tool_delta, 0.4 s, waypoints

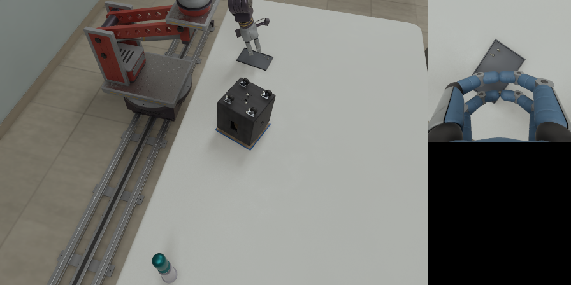R 177 930 1089, 32 95 7, 15 2 -99, 0, tips 18 -7 129, 18 6 129, -18 9 131, -18 -9 131. Base. Camera 1001, 0 84 54, 100 0 0

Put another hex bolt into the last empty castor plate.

R500583399476537522500t500501499i500498499m500495497r500505498
